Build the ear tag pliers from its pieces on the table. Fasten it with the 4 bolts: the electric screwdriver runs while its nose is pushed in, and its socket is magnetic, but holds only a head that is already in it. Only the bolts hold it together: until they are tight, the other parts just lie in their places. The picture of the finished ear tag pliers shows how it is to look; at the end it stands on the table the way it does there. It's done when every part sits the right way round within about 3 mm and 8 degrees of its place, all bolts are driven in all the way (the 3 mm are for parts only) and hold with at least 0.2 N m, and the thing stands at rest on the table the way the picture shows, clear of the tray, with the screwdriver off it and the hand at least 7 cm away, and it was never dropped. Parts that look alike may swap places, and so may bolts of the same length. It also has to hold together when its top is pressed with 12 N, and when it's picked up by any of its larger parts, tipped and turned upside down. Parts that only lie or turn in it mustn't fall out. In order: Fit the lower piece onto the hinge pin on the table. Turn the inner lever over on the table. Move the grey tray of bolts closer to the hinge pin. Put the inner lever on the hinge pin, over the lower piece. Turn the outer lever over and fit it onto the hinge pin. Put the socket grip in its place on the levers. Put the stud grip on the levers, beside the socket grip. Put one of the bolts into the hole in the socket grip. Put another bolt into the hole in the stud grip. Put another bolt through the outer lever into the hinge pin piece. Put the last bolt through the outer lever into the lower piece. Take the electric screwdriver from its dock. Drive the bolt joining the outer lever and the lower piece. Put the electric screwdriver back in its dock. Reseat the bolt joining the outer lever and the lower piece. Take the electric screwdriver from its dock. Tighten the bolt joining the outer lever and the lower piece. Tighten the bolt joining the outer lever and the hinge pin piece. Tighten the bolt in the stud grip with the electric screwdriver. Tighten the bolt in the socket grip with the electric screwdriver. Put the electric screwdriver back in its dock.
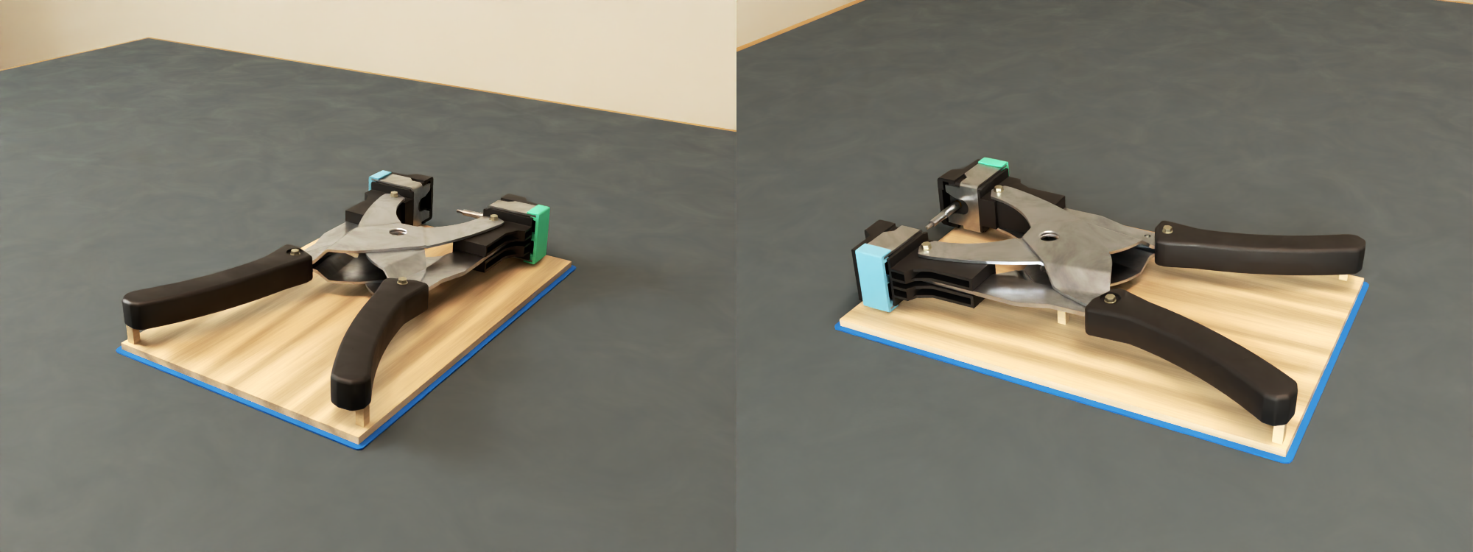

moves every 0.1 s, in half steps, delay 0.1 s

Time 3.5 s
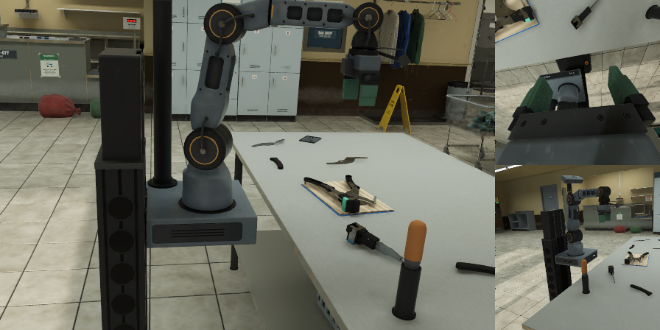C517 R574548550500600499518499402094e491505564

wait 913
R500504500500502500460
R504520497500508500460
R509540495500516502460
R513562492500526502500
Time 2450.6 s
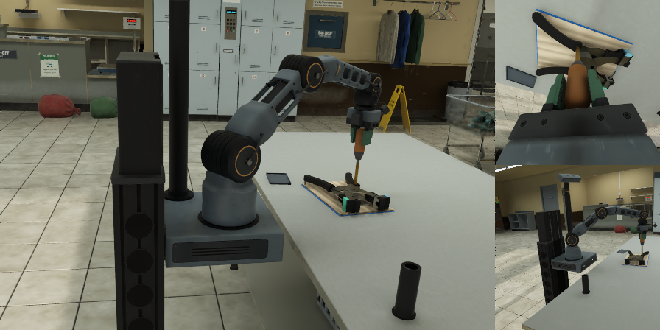C517 R602596644501600501570501429034e542535585

hold
hold
hold
hold
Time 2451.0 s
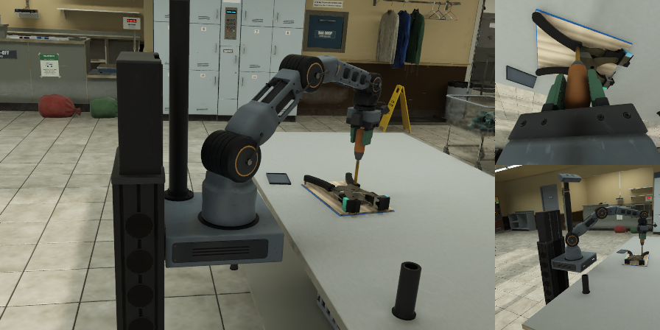C517 R602596644501600501570501429034e542535585

hold
hold
hold
hold
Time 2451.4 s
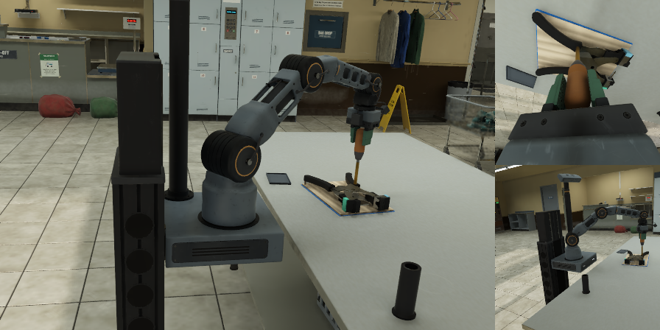C517 R602596644501600501570501429034e542535585

hold
hold
hold
hold
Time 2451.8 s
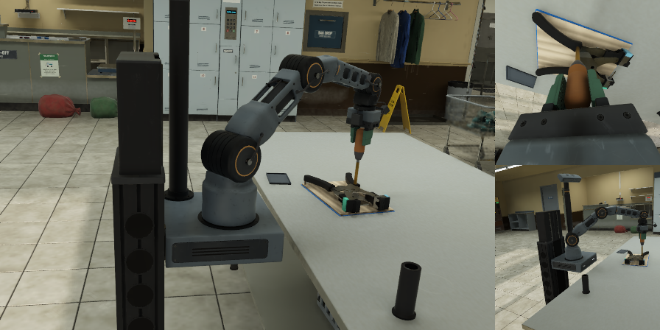C517 R602596644501600501570501429034e542535585

hold
hold
hold
hold
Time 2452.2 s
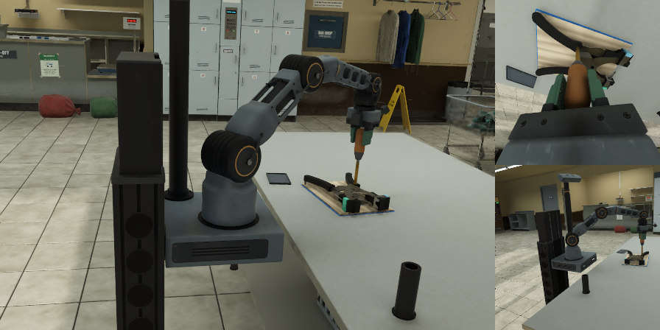C517 R602596644501600501570501429034e542535585

hold
hold
hold
hold
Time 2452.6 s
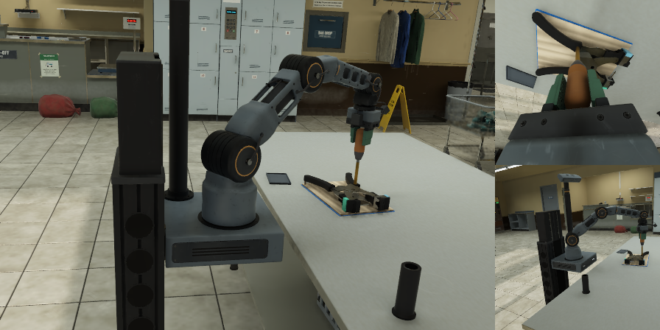C517 R602596644501600501570501429034e542535585

hold
hold
hold
hold
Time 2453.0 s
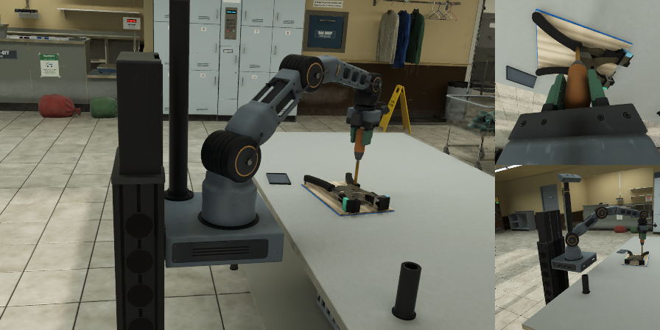C517 R602596644501600501570501429034e542535585

hold
hold
hold
hold
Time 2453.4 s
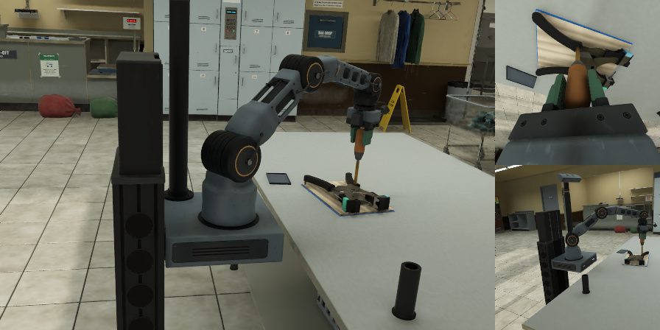C517 R602596644501600501570501429034e542535585

hold
hold
hold
hold
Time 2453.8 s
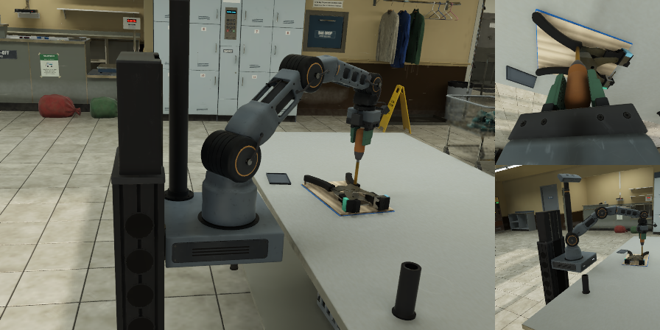C517 R602596644501600501570501429034e542535585

hold
hold
hold
hold
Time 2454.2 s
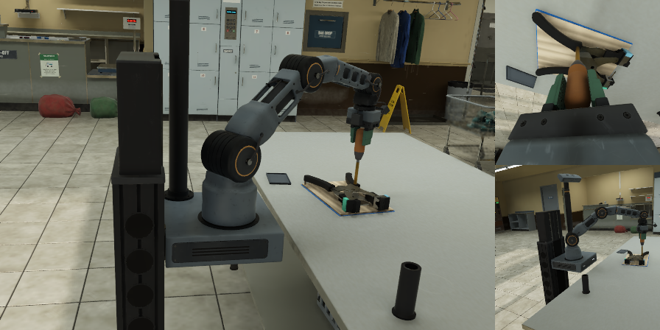C517 R602596644501600501570501429034e542535585

hold
hold
hold
hold
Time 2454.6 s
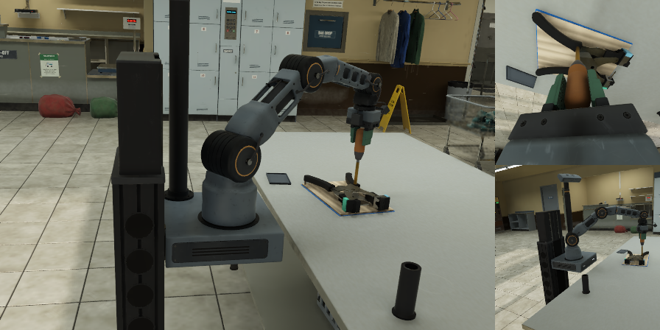C517 R602596644501600501570501429034e542535585

hold
hold
hold
hold
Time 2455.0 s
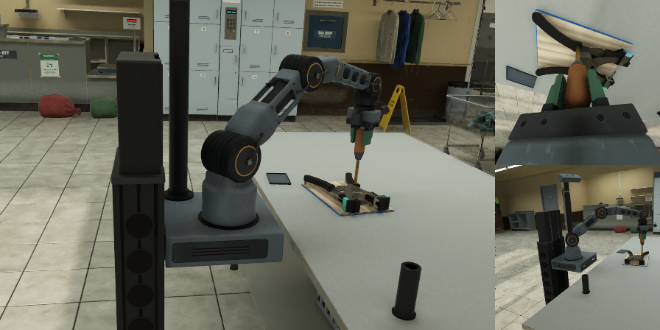C517 R602596644501600501570501429034e542535585

hold
hold
hold
R500510500
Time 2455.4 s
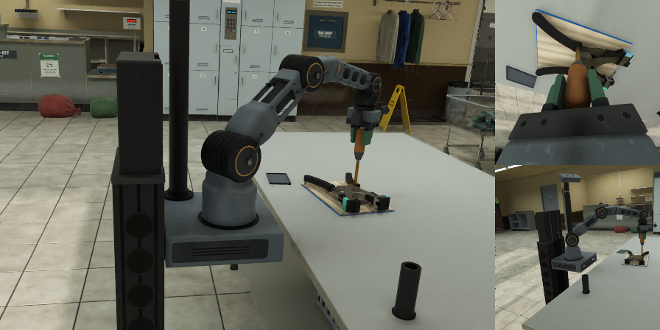C517 R602596644501600501570501429034e542535585

R500506500
R500498500
R502488498
R503478491
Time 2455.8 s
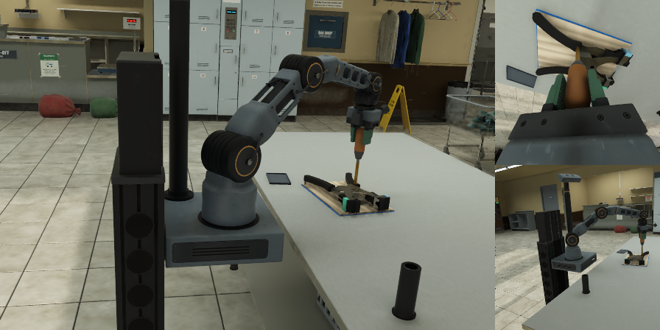C517 R602596644500600501570501429034e542535585

R506466475
R510460458
R517470441
R526478427
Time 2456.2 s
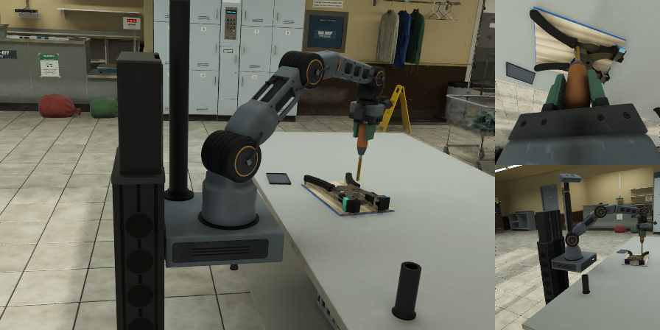C517 R604590639500600501570501429034e542532582

R528490417
R526502417
R524514428
R520520442
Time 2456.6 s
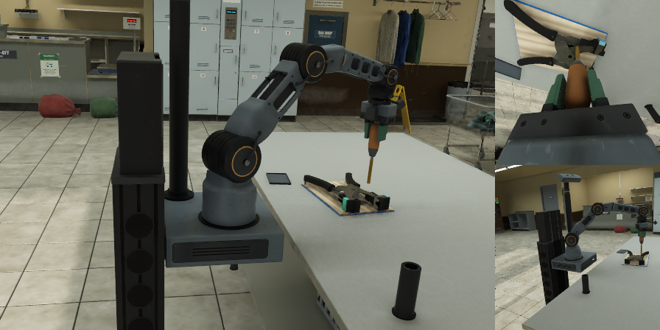C517 R609588623500600501570501429034e541526573

R513522462
R505520477
R501512490
hold
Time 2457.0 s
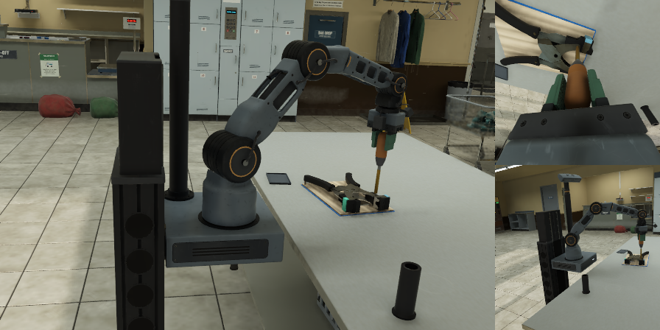C517 R612593614500600501570501429034e542525569

hold
hold
hold
hold
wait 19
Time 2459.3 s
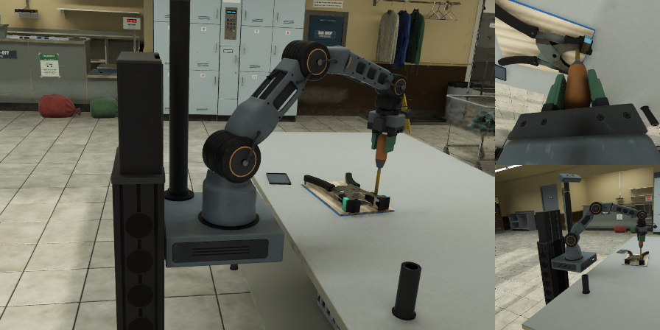C517 R612594614500600501570501429034e542525569

hold
hold
hold
hold
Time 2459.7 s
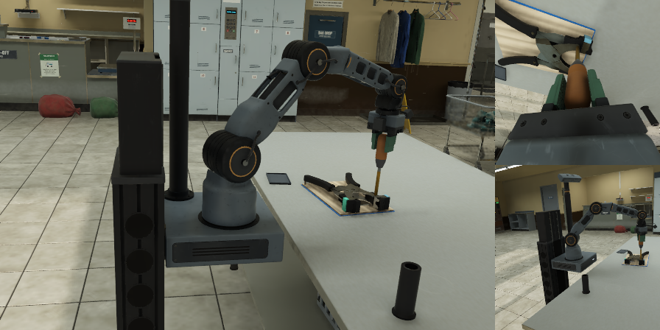C517 R612594614500600501570501429034e542525569

hold
hold
hold
hold
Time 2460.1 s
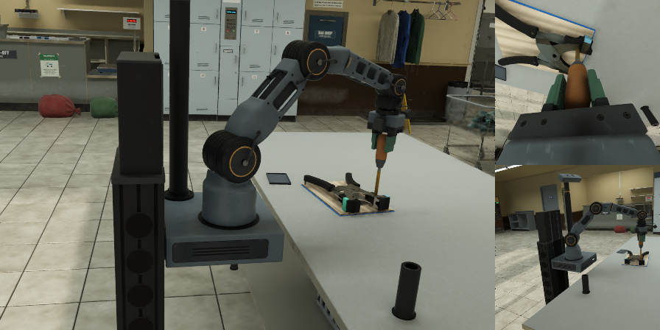C517 R612594614500600501570501429034e542525569

hold
hold
hold
hold
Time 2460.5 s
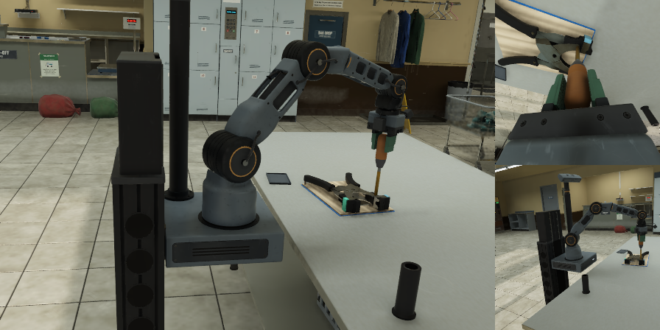C517 R612594614500600501570501429034e542525569

hold
hold
hold
hold
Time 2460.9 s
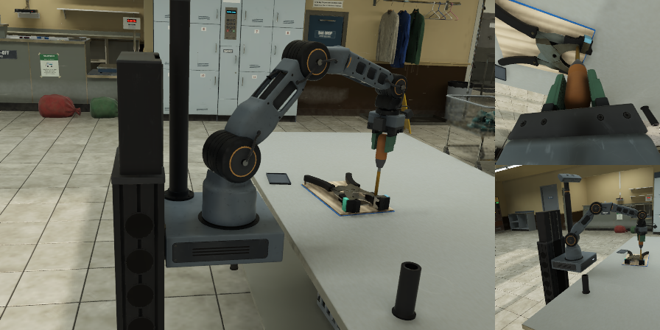C517 R612594614500600501570501429034e542525569

hold
hold
hold
hold
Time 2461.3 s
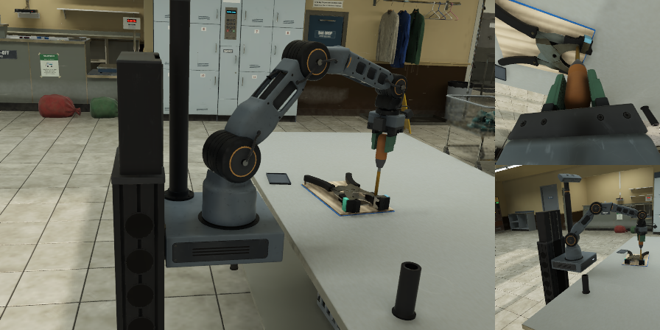C517 R612594614500600501570501429034e542525569

hold
hold
hold
hold
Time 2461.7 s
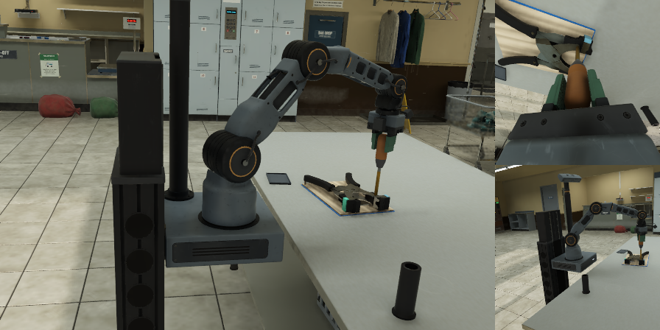C517 R612594614500600501570501429034e542525569

hold
hold
hold
hold
